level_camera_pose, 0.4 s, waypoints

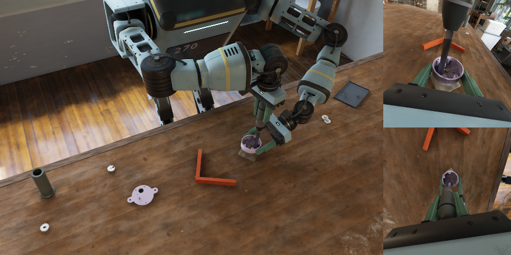R 228 771 808, 2 100 1, -59 0 81, 30. L 222 924 822, -84 34 -41, -44 0 90, 68. Base. Camera 1727, 1 72 70, 100 -1 0
R557693452502600501441500581030 L556731456416534459456500590068 B500500500

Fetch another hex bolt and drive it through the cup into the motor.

R557693452502600502441500581000 L556731455416534459456500590062
